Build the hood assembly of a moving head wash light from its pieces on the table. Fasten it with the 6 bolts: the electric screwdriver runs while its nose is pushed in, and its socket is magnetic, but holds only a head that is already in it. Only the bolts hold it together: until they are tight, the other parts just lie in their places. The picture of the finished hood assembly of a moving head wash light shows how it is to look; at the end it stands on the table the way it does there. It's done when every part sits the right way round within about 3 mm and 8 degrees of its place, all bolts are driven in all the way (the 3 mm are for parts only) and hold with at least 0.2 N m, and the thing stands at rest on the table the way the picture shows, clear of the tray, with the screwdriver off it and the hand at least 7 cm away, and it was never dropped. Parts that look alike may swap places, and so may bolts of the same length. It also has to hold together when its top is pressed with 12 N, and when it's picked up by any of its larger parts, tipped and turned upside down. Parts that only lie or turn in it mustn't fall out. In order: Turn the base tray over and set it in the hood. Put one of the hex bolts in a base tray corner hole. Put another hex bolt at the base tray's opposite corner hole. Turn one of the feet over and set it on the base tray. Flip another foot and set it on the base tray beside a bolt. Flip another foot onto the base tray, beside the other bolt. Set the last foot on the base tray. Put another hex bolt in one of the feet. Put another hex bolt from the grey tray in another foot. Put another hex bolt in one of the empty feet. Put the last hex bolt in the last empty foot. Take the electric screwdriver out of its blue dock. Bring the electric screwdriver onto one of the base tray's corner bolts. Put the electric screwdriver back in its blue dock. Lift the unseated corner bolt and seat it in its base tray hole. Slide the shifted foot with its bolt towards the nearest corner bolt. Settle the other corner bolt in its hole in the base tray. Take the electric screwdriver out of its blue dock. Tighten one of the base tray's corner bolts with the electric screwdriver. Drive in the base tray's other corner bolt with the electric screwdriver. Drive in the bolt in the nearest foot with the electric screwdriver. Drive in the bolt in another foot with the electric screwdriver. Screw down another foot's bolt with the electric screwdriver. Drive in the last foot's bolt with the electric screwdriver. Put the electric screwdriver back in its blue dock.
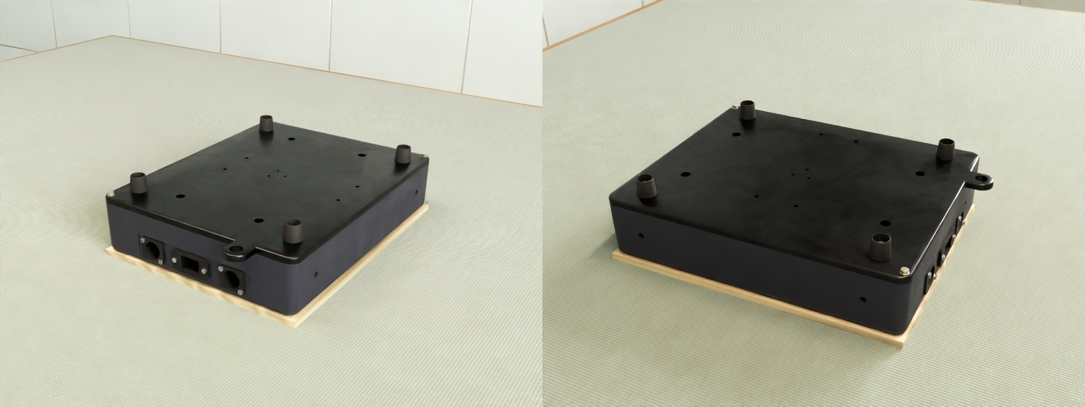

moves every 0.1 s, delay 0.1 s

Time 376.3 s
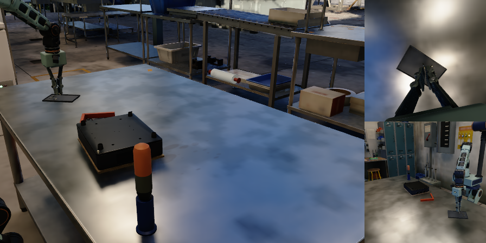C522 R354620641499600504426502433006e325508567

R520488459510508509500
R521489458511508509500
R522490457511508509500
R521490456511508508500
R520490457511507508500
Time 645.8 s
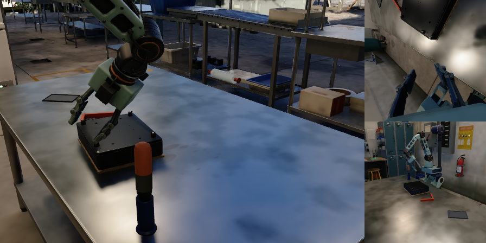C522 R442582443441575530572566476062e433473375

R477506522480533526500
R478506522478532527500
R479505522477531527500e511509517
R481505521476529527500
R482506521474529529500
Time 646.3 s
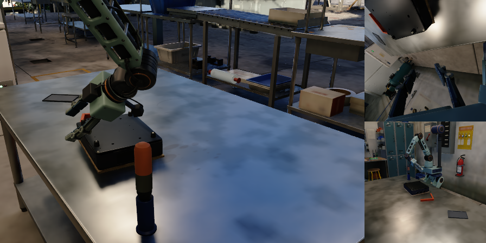C522 R431585454430559540513566426062e440478383

R484508520473529529500
R486508519472527528500
R486509518472526529500e506512518
R488510518472525530500
R489511517472524529500
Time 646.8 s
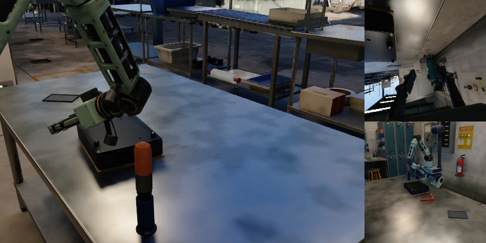C522 R421590466426543552443501418062e445485392

R491511515472523528500e505511516
R492513514472522528500
R493514513473521528500e503513517
R495515511474520527500
R496515510476518525500e502511514
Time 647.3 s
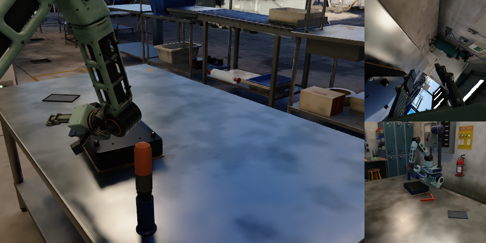C522 R416596474429535562435433464062e448492402

R496515509477517524500
R496516508478516523500e500511514
R498515506479515522500
R498515505481514521500e499509512
R499515504482514519500
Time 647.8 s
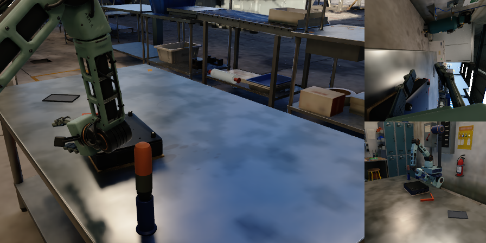C522 R415604479434533567465407511062e450498409

R498514504484513517500e499508510
R500512503486511515500
R500512501487509514500e498506508
R500511501489509512500
R499509501491508510500e498505506
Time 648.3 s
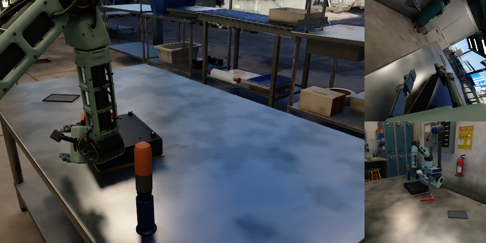C522 R414611481439533572502410543062e449503414

R500508500492506508500
R500506501494504506500
R500504501496503505500
R500502500498502503500e498501503
R500501500
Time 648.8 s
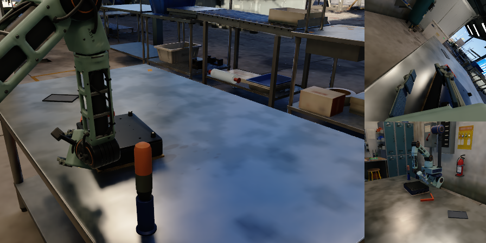C522 R414615481442534574521418554062e450505416

hold
hold
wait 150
R500499500
R500495500
R501491500
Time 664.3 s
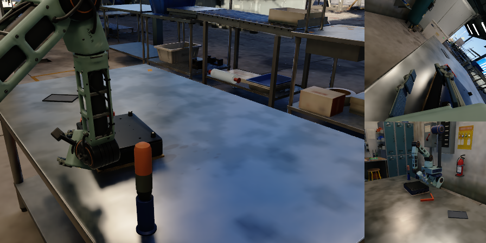C522 R414615481442534574521418554062e449505417

R501486499
R500482499499498499462
R500480499498494498500
R501483499497489496500
R502488499495484495500
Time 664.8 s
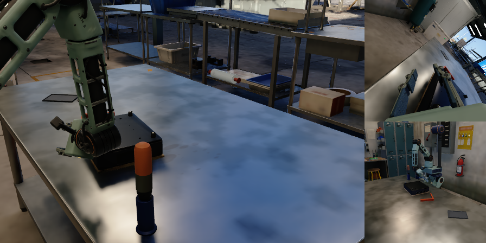C522 R414607481440536571517419556045e445497412

R503493499494479493500
R504496498494476492500
R505499497494474491500
R505500496494473489500
R504499497495473489500
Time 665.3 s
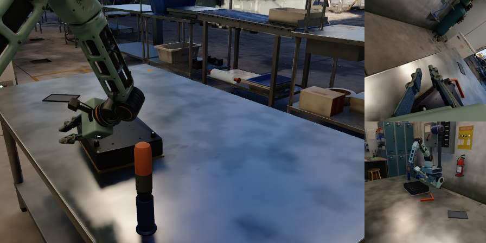C522 R416603480424552539482425564024e440495412

R504499497497474489500
R505500497498474488500
R504500497499474488500
R504499497501474489500
R504499497502473489500
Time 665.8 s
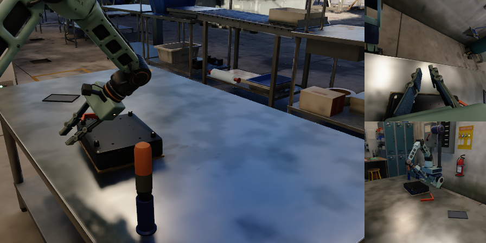C522 R419603478427569501441437550024e434499420

R505499497502473489500
R505499498504473489500
R506500498505473489500
R505499497506474490500
R505499498507474490500
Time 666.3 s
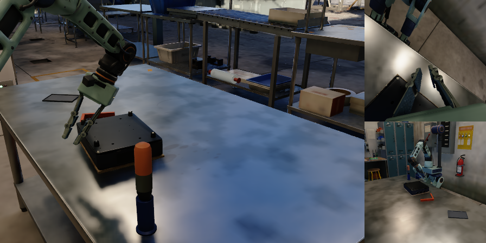C522 R422603477454584471412453504024e426501425

R505499498508474491500
R506499499508473492500
R506499499508473493500
R505500499509473493500
R505499498510473494500
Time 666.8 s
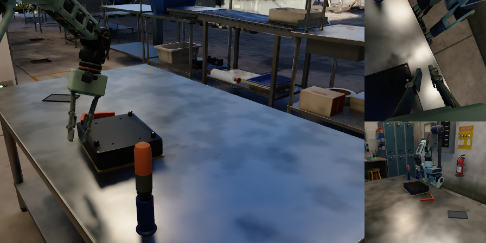C522 R425602476484593468417470454024e417496423

R506499498511473495500
R506499499510474496500
R505499499510474497500
R505499499510473498500
R506498499509473499500
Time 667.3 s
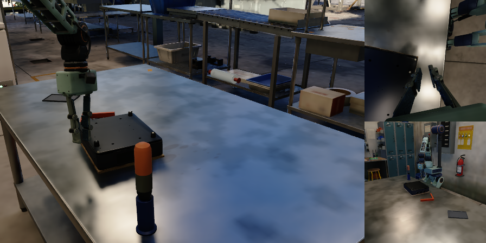C522 R428602475503598483446487417024e413486413

R505499499507473500500
R505500499505472499500
R505499499503471499500
R505499499502471499500
R506499498501471499500
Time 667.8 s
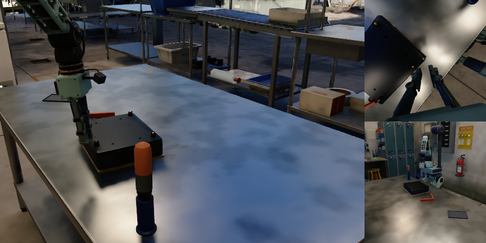C522 R431601474509600500496500400024e415481404

R506499498501471499500
R505499498501471498500
R505499499501471498500
R504499499500472499500
R505500498501471499500
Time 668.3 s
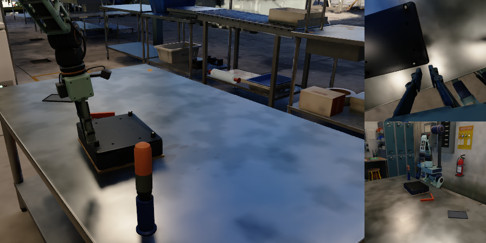C522 R434601473509599508554502416024e418479400

R506500498501471499500
R506499498501472499500
R505500498501472499500
R505500498502471499500
R505500499502471499500
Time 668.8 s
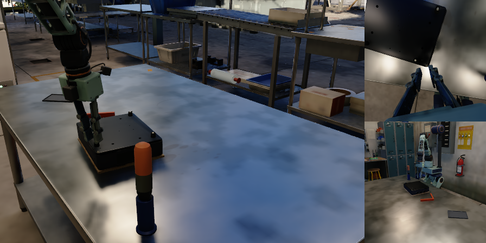C522 R437601472505599513590501457024e423478395

R504501500502473500500
R503503499501476500500
R503505499501481500500
R502506500501487500500
R501506501501492500500
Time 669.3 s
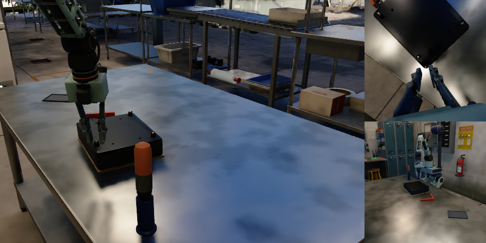C522 R440601472499599517600501500024e429478393

R501506501
R500505501
hold
R500500500
hold
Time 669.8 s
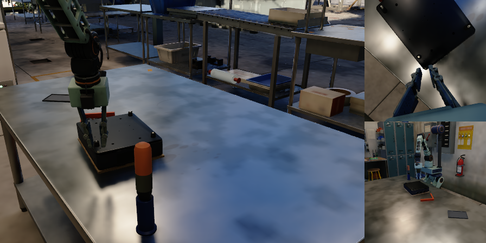C522 R440605472497598518600501510024e432479394

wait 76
R500500500500500500487
R500501500
R500503500
R499505500
R499505500
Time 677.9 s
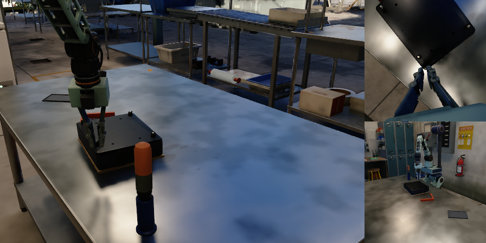C522 R440605472497598518600501510011e432479394

R499505500
R499506500
R499506501
R500505501
R501504501
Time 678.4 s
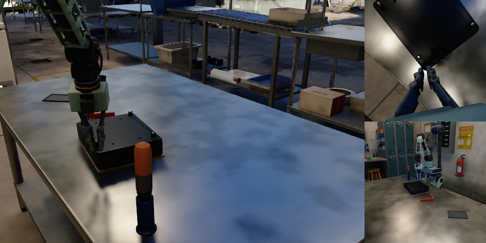C522 R439608473497598518600501510011e432480396

R501503501
R500502501
R500502500
hold
R500501500
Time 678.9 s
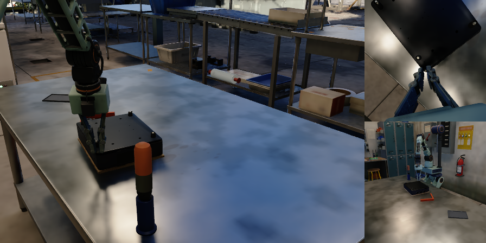C522 R440610473497598518600501510011e433481397

R500501500
hold
R500502500
hold
R500502500
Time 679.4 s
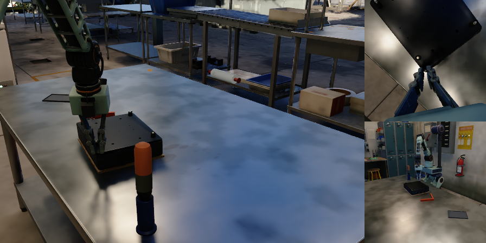C522 R440610473497598518600501510011e433482397

hold
R500500500
hold
hold
hold
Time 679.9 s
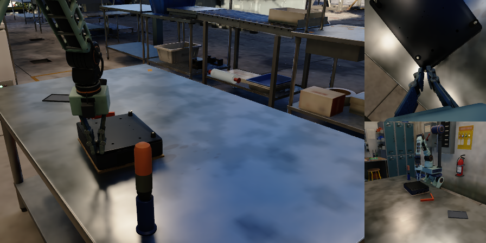C522 R440611473497598518600501510011e433482397

hold
hold
hold
hold
hold
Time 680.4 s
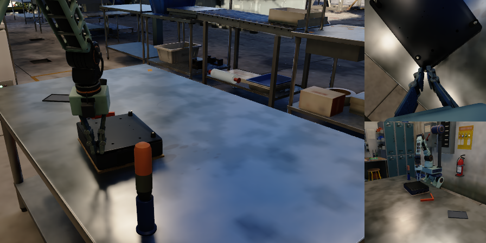C522 R440610473497598518600501510011e433482397

hold
hold
hold
hold
hold
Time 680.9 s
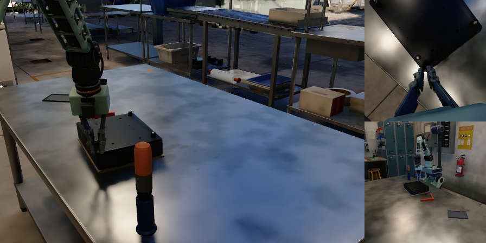C522 R440610473497598518600501510011e433482397

hold
hold
hold
hold
hold
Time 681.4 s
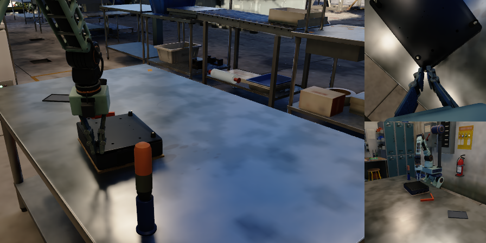C522 R440610473497598518600501510011e433482397

hold
hold
hold
hold
hold
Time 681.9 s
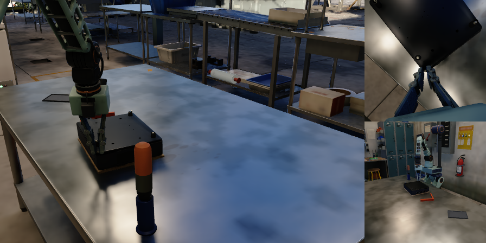C522 R440610473497598518600501510011e433482397

hold
hold
hold
hold
hold
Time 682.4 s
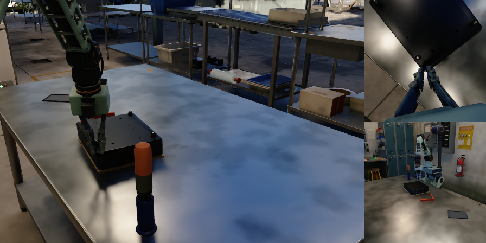C522 R440610473497598518600501510011e433482397

hold
hold
hold
hold
hold
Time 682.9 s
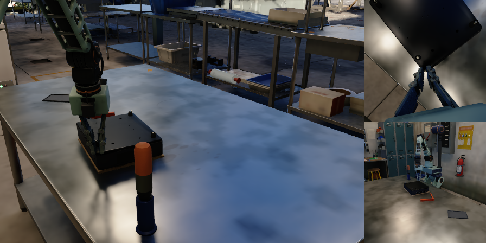C522 R440610473497598518600501510011e433481397

hold
hold
hold
hold
hold
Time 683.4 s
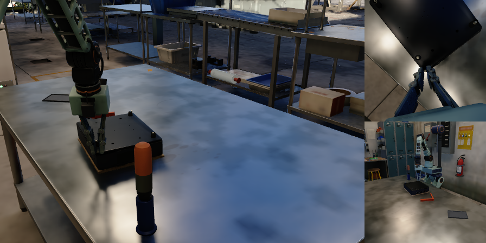C522 R440610473497598518600501510011e433481397

hold
hold
hold
hold
hold
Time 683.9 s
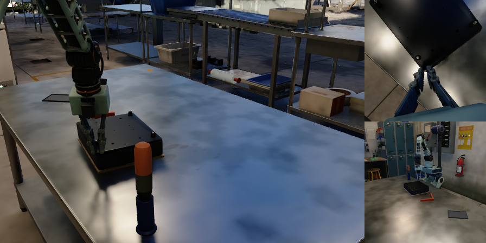C522 R440610473497598518600501510011e433481397

hold
hold
hold
hold
hold
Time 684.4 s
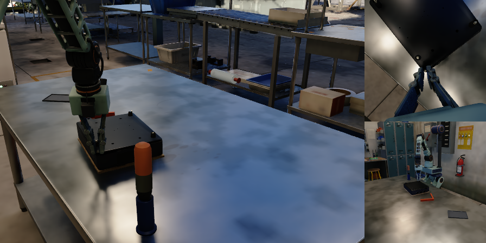C522 R440610473497598518600501510011e433481397

hold
hold
R500501500500500500489
hold
hold
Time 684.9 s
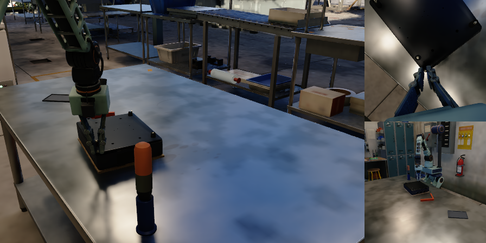C522 R440610473497598518600501510010e433481397

hold
hold
hold
hold
hold
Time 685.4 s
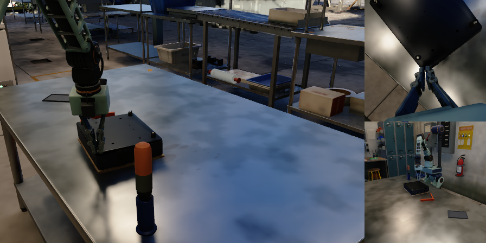C522 R440610473497598518600501510004e433481397

hold
hold
hold
hold
hold
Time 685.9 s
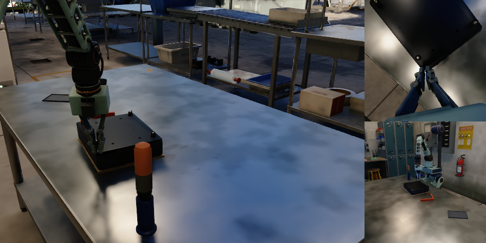C522 R440610473497598518600501510004e433481397

R500501500499498499500
R500501500499492497500
R500500500500487496500
R500500500500484496500
R500500500500488497500
